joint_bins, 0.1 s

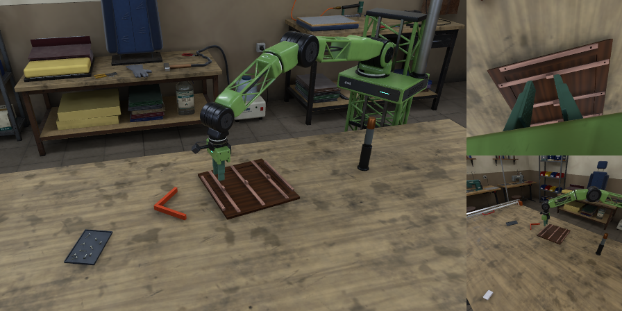R joints 0 74 40 0 66 -159, 1174 0 83, 0 0 -100, -35 -94 0, 36. Torso joints 700. Base. Camera 1989 896 874, -61 -61 -50, -71 71 -1

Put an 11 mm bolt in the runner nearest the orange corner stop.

128 128 128 128 128 128 87 128 141 120 130
